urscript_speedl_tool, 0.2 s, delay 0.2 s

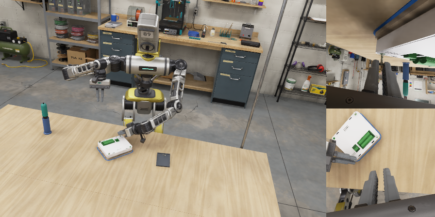R -300 764 1393, 2 98 -20, -100 0 -8, 12. L -175 976 1377, -76 53 38, -51 -12 -85, 8. Base. Camera 1036, 5 49 87, 100 -9 0

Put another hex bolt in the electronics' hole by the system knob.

speedl(in_tool([0.000, 0.000, 0.000, 0.00, 0.00, 0.00]), a=5) # right
rq_move(227) # right
speedl(in_tool([0.013, -0.001, -0.008, -0.07, -0.46, 0.00]), a=5) # left
rq_move(255) # left
set_base([0.000, 0.000, 0.00])
